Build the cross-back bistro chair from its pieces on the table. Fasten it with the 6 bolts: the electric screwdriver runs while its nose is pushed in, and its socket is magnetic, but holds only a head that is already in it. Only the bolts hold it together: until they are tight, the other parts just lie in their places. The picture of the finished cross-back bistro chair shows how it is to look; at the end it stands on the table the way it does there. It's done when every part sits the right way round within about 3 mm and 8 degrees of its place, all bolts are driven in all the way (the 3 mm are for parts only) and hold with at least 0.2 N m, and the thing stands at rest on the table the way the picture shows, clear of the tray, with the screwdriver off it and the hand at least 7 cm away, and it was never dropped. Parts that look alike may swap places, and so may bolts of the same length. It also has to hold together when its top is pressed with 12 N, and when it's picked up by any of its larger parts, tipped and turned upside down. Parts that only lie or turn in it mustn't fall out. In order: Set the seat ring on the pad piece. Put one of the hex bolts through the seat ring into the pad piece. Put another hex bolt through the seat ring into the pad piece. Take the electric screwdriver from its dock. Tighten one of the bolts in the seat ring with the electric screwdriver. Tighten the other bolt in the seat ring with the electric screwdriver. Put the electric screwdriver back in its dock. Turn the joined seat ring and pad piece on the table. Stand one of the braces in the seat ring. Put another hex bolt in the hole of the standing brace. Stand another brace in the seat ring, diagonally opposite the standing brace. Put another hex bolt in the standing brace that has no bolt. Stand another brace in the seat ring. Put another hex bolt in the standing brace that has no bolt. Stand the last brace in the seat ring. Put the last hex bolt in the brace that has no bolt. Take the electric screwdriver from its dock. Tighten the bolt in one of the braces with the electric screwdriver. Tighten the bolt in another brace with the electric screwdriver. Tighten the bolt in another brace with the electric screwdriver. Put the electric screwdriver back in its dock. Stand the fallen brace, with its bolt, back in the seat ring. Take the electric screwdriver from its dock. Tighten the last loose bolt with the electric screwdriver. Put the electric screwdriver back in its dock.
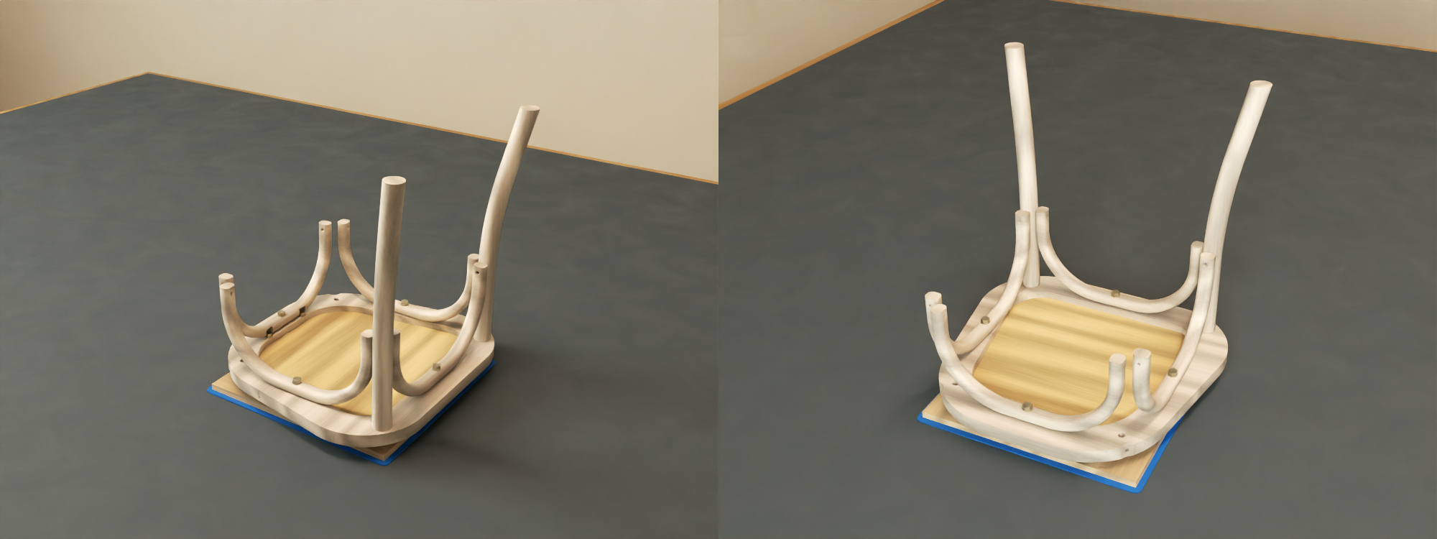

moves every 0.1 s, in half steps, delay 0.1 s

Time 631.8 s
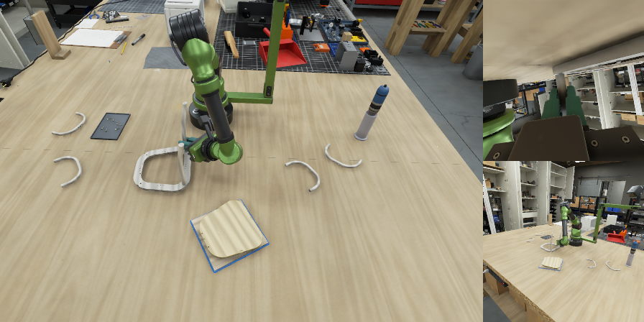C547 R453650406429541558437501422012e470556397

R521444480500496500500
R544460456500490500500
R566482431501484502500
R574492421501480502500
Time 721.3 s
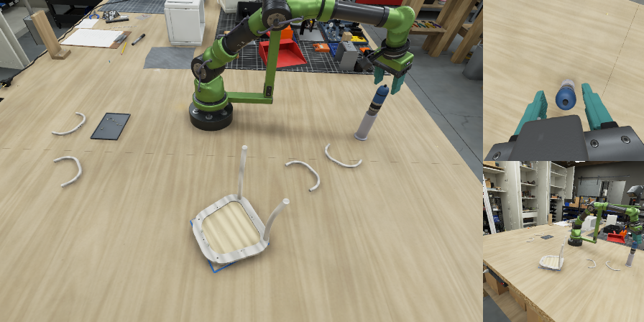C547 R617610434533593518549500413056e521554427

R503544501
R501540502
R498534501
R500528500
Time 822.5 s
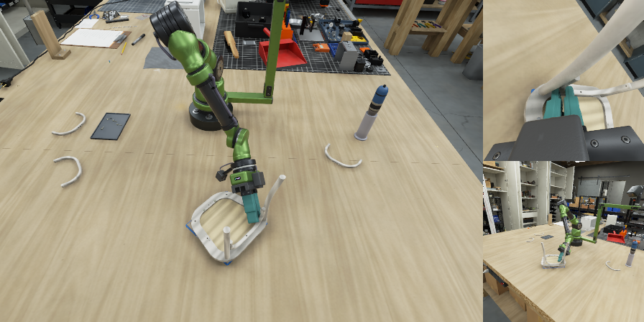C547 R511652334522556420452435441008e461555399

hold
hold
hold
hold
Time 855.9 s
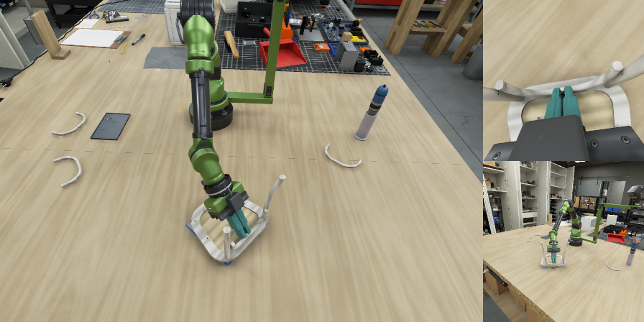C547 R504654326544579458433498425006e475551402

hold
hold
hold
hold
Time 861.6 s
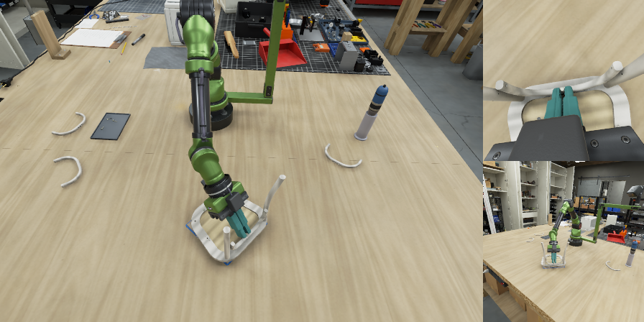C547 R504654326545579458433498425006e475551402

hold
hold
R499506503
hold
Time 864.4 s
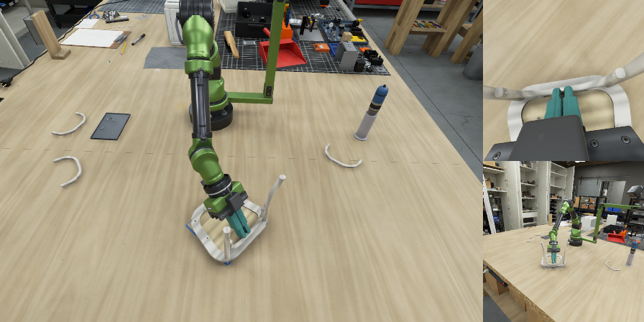C547 R504654326545579458433498425006e474551402

R500502500500500500505
hold
hold
hold
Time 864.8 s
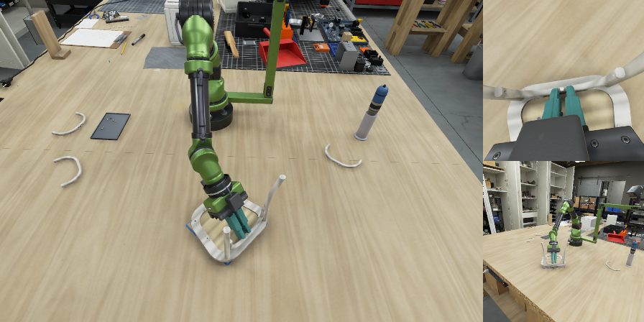C547 R504654326545579457433498425011e474551402

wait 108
R498494504
R494480506
R483460515
R471442532
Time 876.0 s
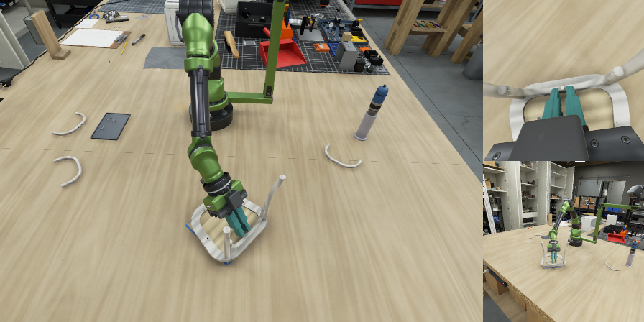C547 R503652327545579457433498425011e474549403

R463430547501500502515
R462428556503502501500
R485440559508506497500
R527468559520514495500
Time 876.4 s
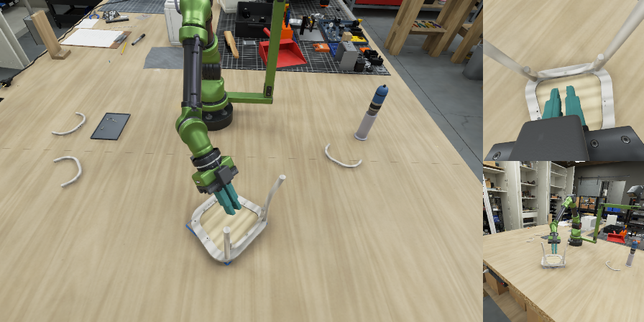C547 R496638336544579458433498426012e473540417

R560490555527520495500
R571502546530522495500
R573506537528524496500
R573508535528526496500
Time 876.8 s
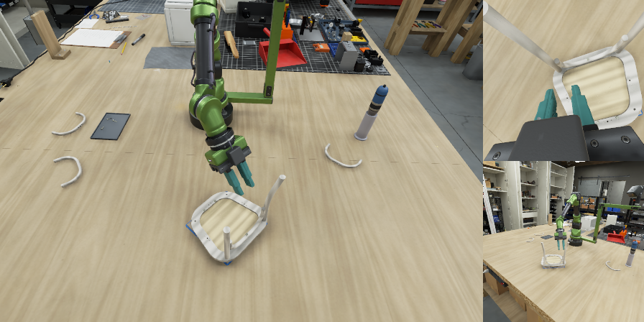C547 R506634348542584466424512436026e478535426

R570508534527526498500
R569510535526528500500
R570508537527528502500
R569506535525530503500
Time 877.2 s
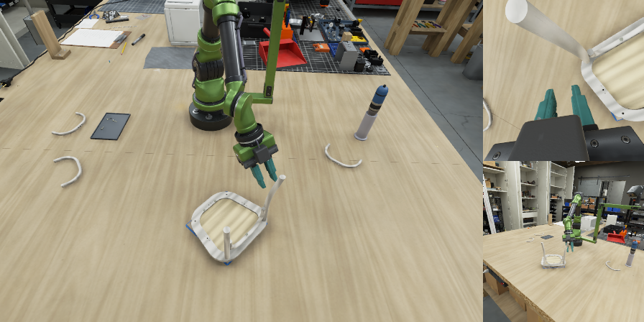C547 R521636356537590476413524456026e485536428

R570506537524530504500
R571508538520530506500
R574510539519532507500
R575508538519534507500
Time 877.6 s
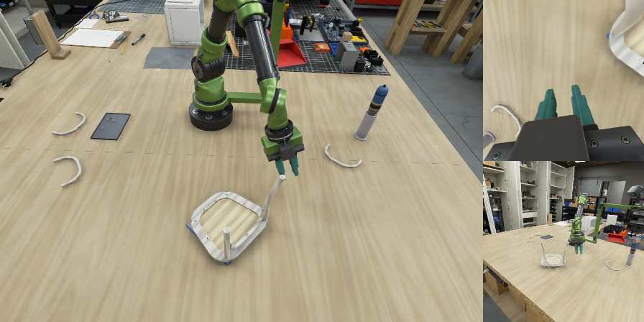C547 R536638364529595485405526481026e494538430

R575506538517534508500e542516502
R574506539515534509500e533516496
R574508539512534511500e532518492
R574510539509534511500e537522491
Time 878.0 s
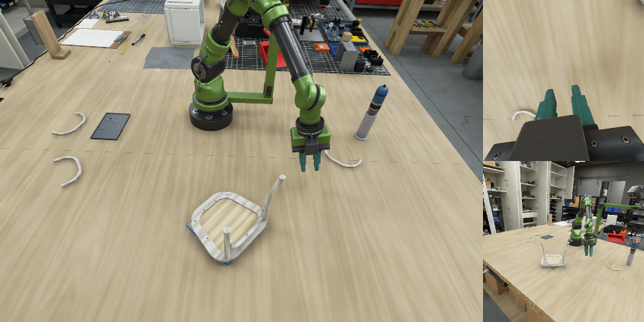C547 R553639372519598491402519508026e504541430

R573508537507536512500e540526492
R573506537506536510500e542530493
R572506536505536511500e545532493
R569508532501536513500e548538494
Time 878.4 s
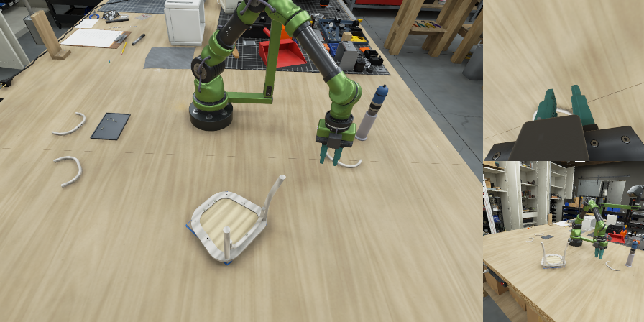C547 R569641380508600494406509534026e513547429

R570506534498536513500e548542494
R574506536497534511500e550548493
R577506537495534510500e552558493
R578508539492534510500e556570491
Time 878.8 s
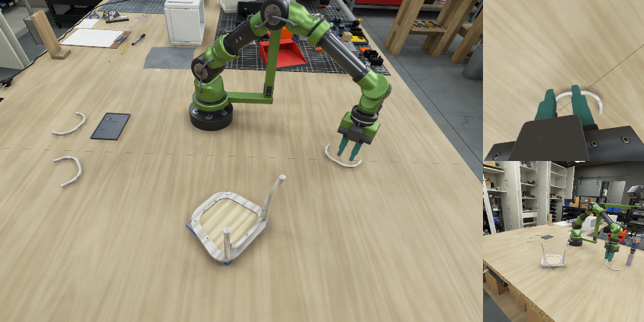C547 R584642388496600493418501558026e523556427

R572516536494530509500e551576487
R555532525494522506500e543576485
R533542512495514503500
R515536502e513534490
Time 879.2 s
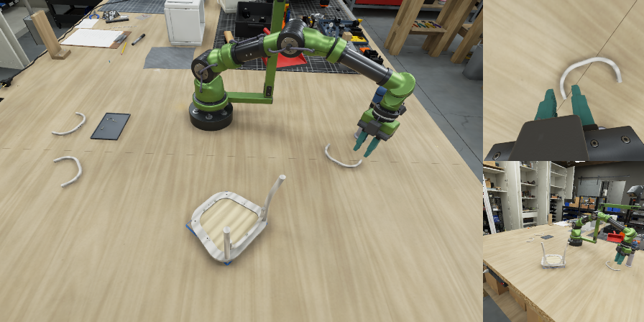C547 R599646395487599490433499574026e535572425

R504524500
R502514499
R500508500e497504492
hold
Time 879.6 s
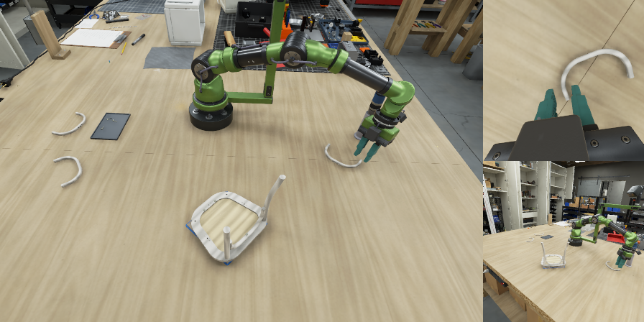C547 R601652396486598489435499576026e537577423

hold
R500500500
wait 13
R500502500
R500512500
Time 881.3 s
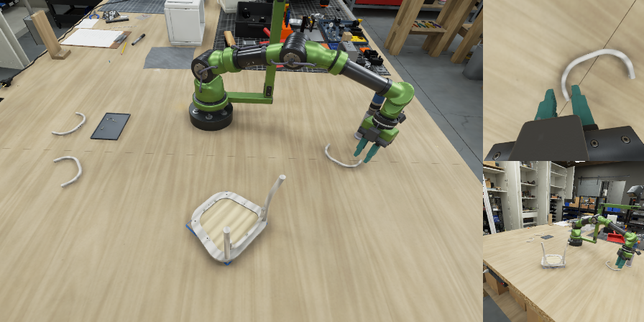C547 R601653395486598489435500576026e536578422

R500524500500502500500e502512492
R500528500
R499526498e499516484
R500522500
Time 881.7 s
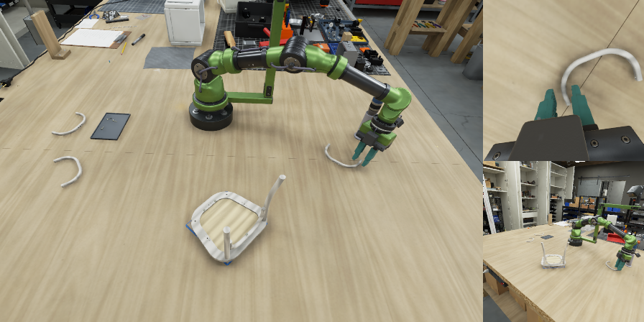C547 R601657395486598489436500577026e536580421

R499518498e497510488
R500512500
R500508500
Re499504494
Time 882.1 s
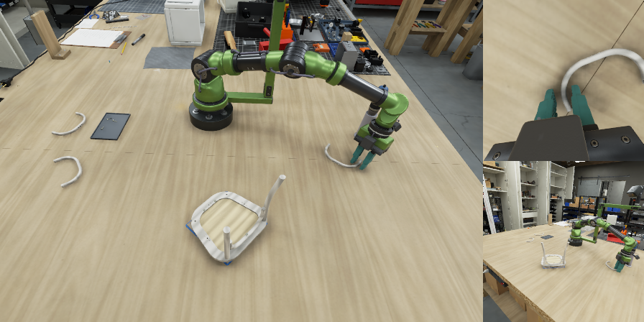C547 R601661395486598489436500577026e536582419

hold
hold
R500500500500500500474
hold
hold
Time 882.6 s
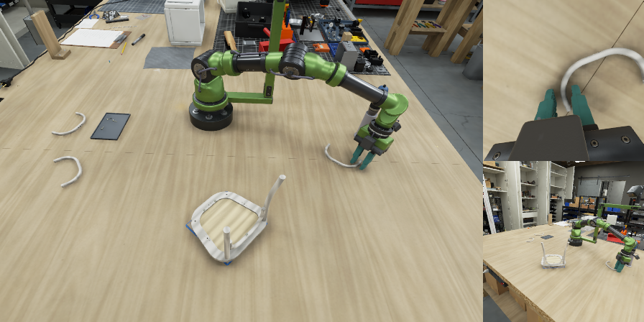C547 R601661395486598489436500577026e536583418

hold
hold
hold
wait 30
R500490500
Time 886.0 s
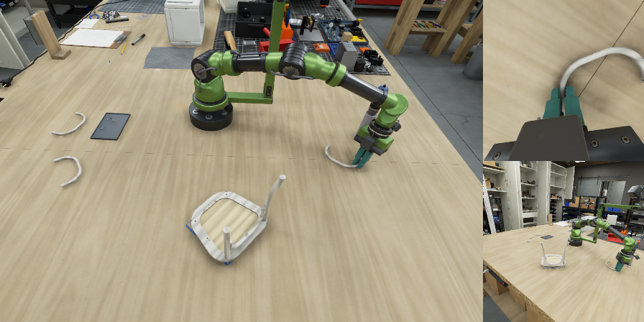C547 R601661395486598489436500577009e536583418

R500472500e492490495
R489456497501502497500
R471446492503508493500
R450454484507514489500
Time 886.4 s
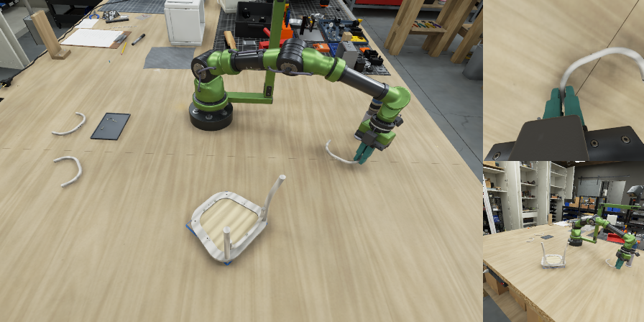C547 R599654395488599490437501577009e534579417

R427474477510522482500
R414490476512526478500
R416494474513528475500
R420494474513528475500
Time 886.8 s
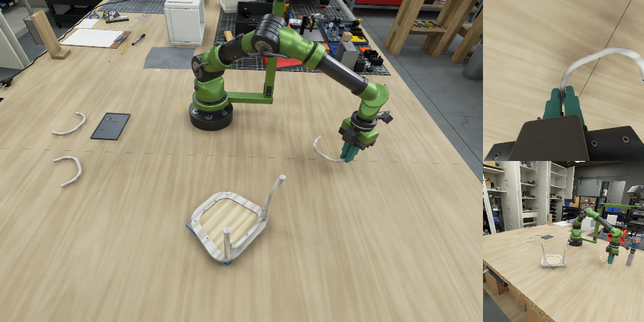C547 R583649390502600497450503587009e516563409

R425494474511528477500
R427496473510526475500e405466484
R428498472508526474500
R428496472508528474500
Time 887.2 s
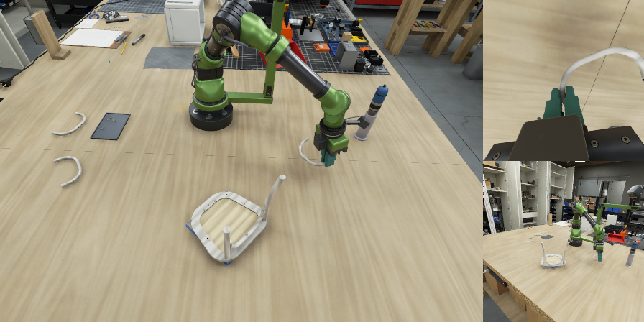C547 R567648384521598503470504595009e494553404

R427494470508528474500
R426494468508526474500
R425496466508526474500e400500498
R423496467505526474500
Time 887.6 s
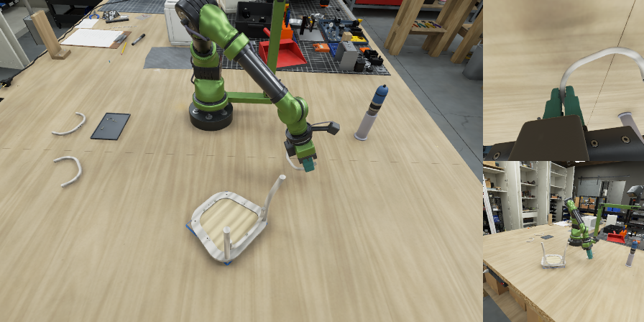C547 R551646377541591501491502600009e474548405

R422494466504526472500
R421492464502526473500
R420494465502526473500
R419494468502526473500e379546521
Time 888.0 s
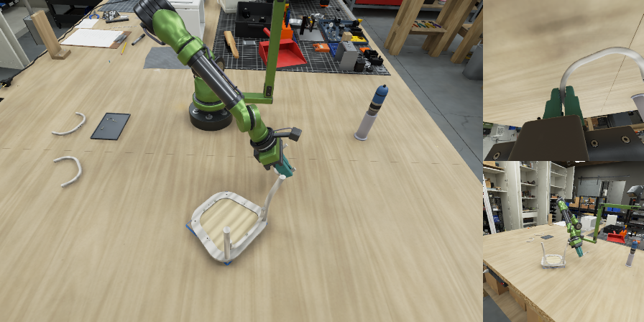C547 R534645370558581494511500599009e451551406

R419492468502526473500
R418490466499526472500
R420490465498526471500
R433492471497522476500
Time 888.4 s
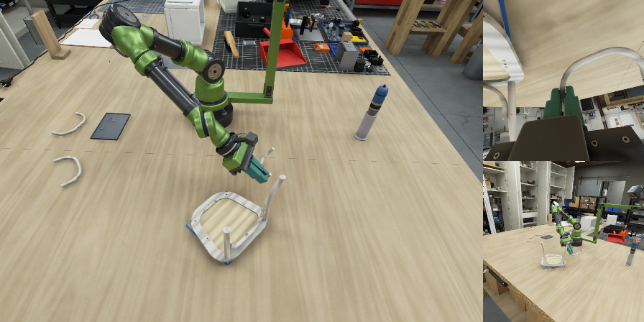C547 R516643363572567481530495595009e426562413

R455496481498514485500e458530531
R475498490501508490500e492496517
R480498491500506493500e511476510
R478498490499506494500e517468508
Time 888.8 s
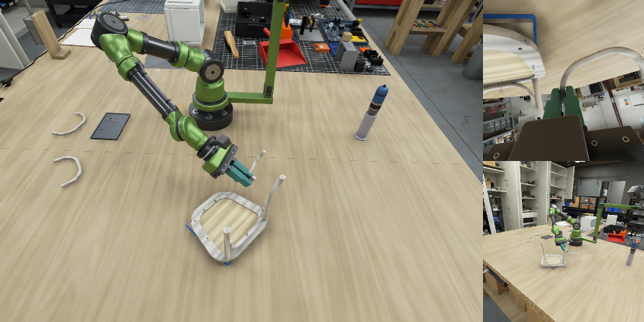C547 R507642359577558473539492592009e414569420

R477498489499508494500e519470507
R478496488497508492500e516476507
R473496486498508489500e513480506
R450494477497516483500e510482508
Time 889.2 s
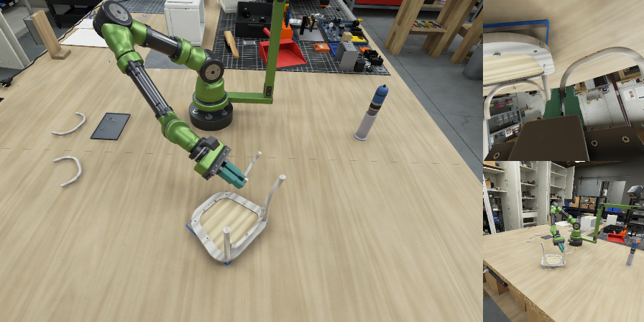C547 R502641356578553468543491590009e418563422

R430492466494522475500e505488508
R416490460490524473500e499496506
R412488460490524473500e492506503
R407486461490524473500e489512502
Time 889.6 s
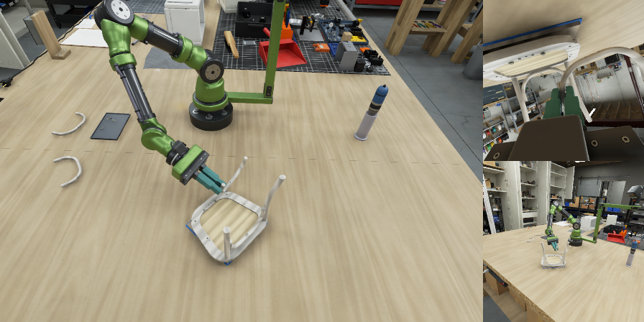C547 R487639349580537453555486582009e419560423

R407488461489524474500e490518495
R425502459491520477500e490526480
R453516463492514484500e494532468
R484522475
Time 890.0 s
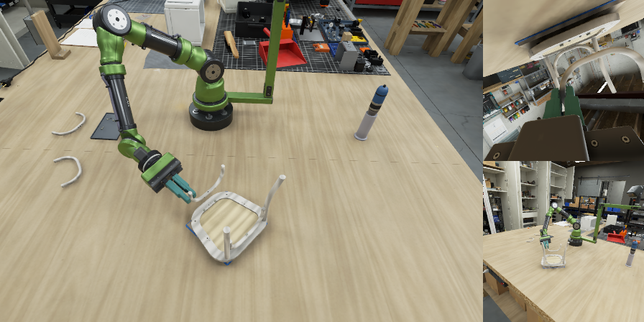C547 R469638340577519439564480574009e417564422

R506520487e506514475
R510514494
R505508497e510500486
hold
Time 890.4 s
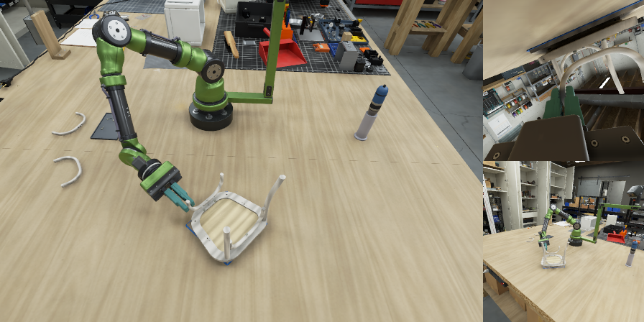C547 R469642338576517437565480573009e417568417

hold
hold
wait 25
R502504499502502499500
R503508498503504501500e510496489
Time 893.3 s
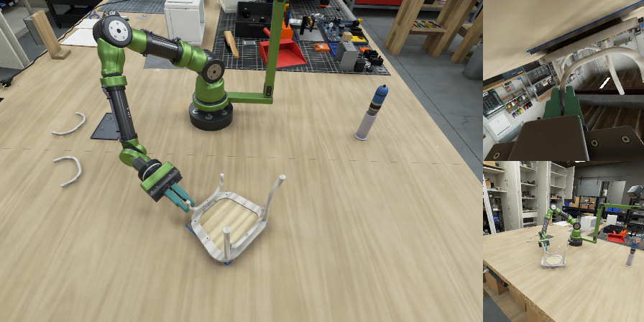C547 R469642338576517437565480573009e418567416

R504508500
R504506500e513496487
R503506501
R500504500
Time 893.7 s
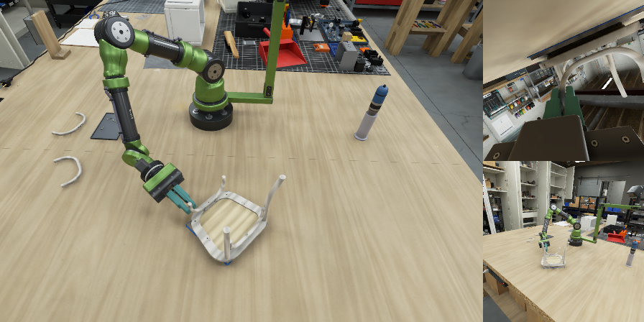C547 R470644337575518436566479572009e420567413

R498504501
R500504500
R500506500
R500506500
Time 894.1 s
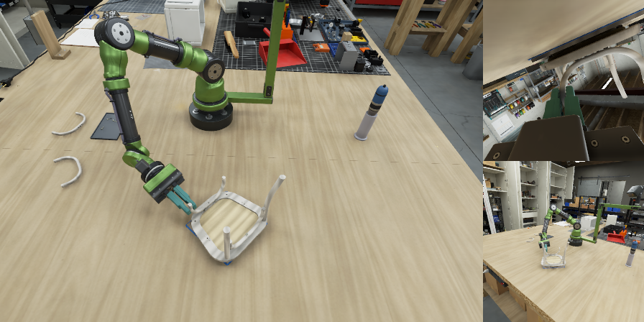C547 R470645337575518436566479572009e421567413

hold
R500502500
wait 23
R500500500500502500514
R500500500500502500511
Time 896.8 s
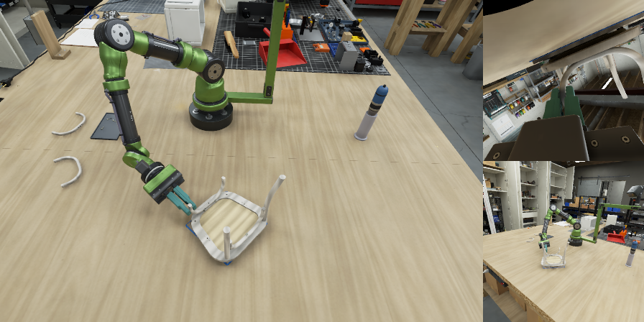C547 R470645337575518436566479572009e420568413

hold
hold
hold
hold
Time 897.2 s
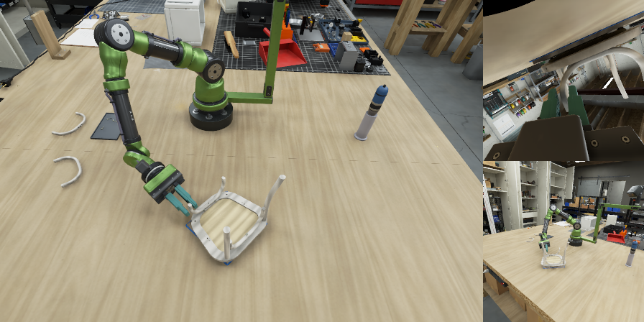C547 R470645337574518436567479571021e420568413

hold
R497500502
R496500505
R494500506
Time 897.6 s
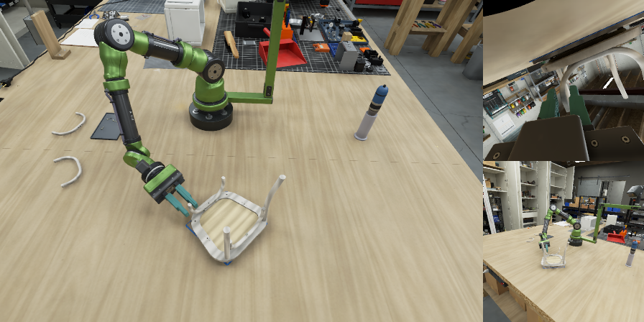C547 R470645338574518436567479571020e420568413

R493500507
R491500508e503494501
R491500508
hold
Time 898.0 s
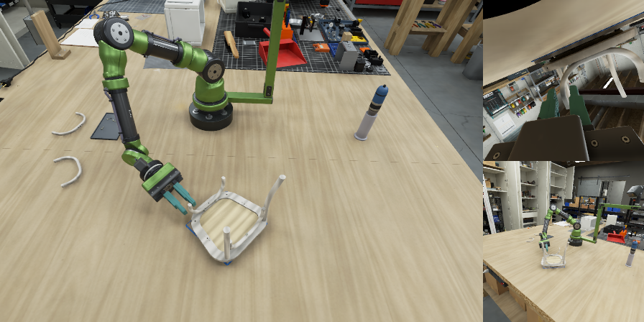C547 R468646339574518436567479571020e420567414

hold
hold
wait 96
R498500501
R493494507
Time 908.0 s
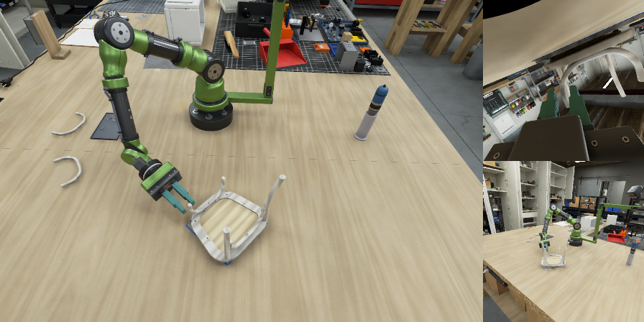C547 R468646340574518436567479571020e420567414

R483486518501500502506e512476509
R469486533510504505500
R456490546521508511500e544436522
R445496555527512514500
